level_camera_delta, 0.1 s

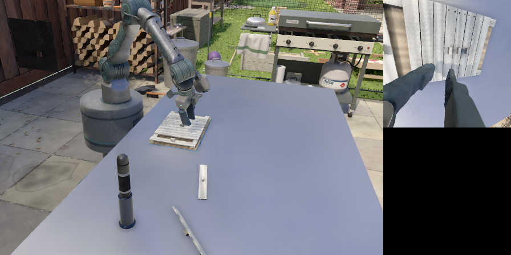R 18 586 1245, 16 93 32, 43 -36 83, 28. Base. Camera 668, 2 45 89, 100 -4 0

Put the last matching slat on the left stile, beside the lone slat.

R531495464491517505500
